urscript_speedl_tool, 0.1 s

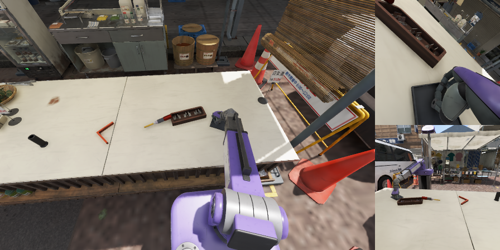R 213 896 679, -1 100 0, -39 0 92, 0, tips 18 43 103, 20 54 102, 7 32 71, -8 28 65, -17 31 57. Base. Head -5 54. Camera 1653, 0 81 59, 100 0 0

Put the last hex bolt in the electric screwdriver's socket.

speedl(in_tool([0.000, 0.001, -0.029, 0.00, 0.00, 0.00]), a=5)
rq_move(255)
set_thumb([-0.009, -0.016, 0.004])
set_index([0.000, 0.000, 0.000])
set_middle([0.000, 0.000, 0.000])
set_ring([0.000, 0.000, 0.000])
set_little([0.000, 0.000, 0.000])
set_base([0.000, 0.000, 0.00])
set_head([0.00, 0.00])
